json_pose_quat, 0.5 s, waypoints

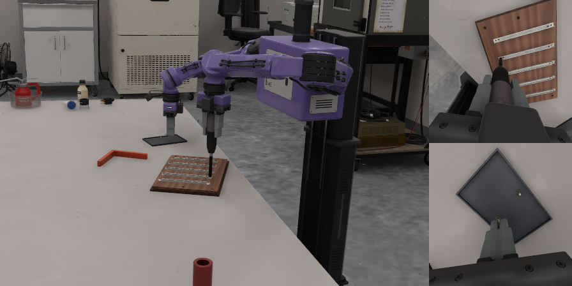R 428 -278 41, 0 2 -100, -42 -91 -2, 3. L 443 166 167, 1 0 -100, 57 -82 1, 32. Base. Camera 1130 1771 667, -38 -88 -29, -92 39 4
{"right": {"position": [0.428, -0.278, 0.041], "rotation": [0.008, -0.977, 0.214, 0.001], "gripper": 0.003}, "left": {"position": [0.443, 0.166, 0.167], "rotation": [0.002, 0.954, 0.299, 0.005], "gripper": 0.032}, "base": [0.000, 0.000, 0.000]}

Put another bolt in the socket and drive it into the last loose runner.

{"right": {"position": [0.429, -0.229, 0.049], "rotation": [0.076, -0.796, 0.595, 0.083], "gripper": 0.005}, "left": {"position": [0.443, 0.167, 0.159], "rotation": [0.000, 0.954, 0.299, -0.001], "gripper": 0.022}}
